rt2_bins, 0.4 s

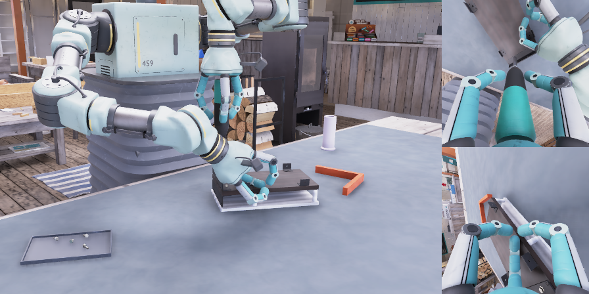R 600 -14 52, 16 77 -62, -40 -53 -75, 11, tips 0 -14 133, 11 7 132, -12 6 132. L 479 -55 199, 1 -1 -100, 90 -43 1, 37, tips 0 26 146, 24 -14 146, -22 -13 146. Base. Camera 1268 -629 389, -78 57 -26, 59 81 1

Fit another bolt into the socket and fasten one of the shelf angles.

0 128 128 128 128 128 128 230 128 128 128 128 128 128 129 129 128 128 128 121 128 128 128 183 128 132 129 130 126 129 124 126 129 128 128 128
